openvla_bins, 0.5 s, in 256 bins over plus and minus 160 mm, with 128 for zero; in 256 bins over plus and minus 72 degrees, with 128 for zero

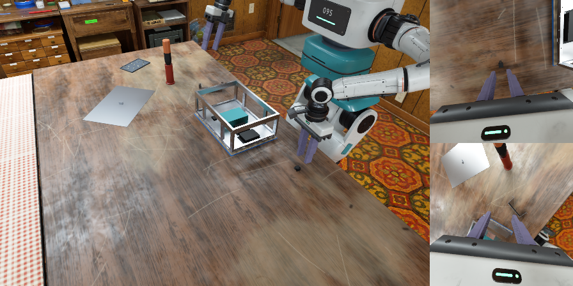R -22 -426 1309, -28 81 52, 65 -23 72, 61. L 310 45 1025, 0 76 65, -40 -60 70, 31. Base. Camera 1522, 0 -76 -65

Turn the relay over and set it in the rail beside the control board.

128 128 128 128 128 128 121 127 140 138 128 128 128 63 128 128 128
